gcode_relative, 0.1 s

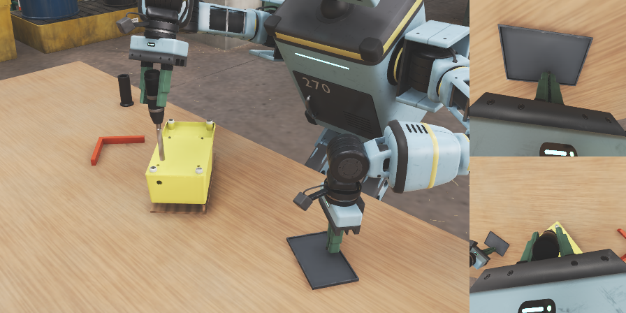R 670 -62 284, 35 16 -92, 28 -96 -6, 32. L 511 299 25, 0 -1 -100, -60 -80 1, 3. Base. Camera 1160 668 656, -61 -61 -51, -71 70 0

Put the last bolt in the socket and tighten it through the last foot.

T1 G91 G1 X-16.0 Y9.2 Z3.3 A4.3 B-0.2 C-0.7 S0.2
T2 G91 G1 X0.2 Y-4.8 Z12.1 A-2.4 B-0.6 C-3.9 S5.0
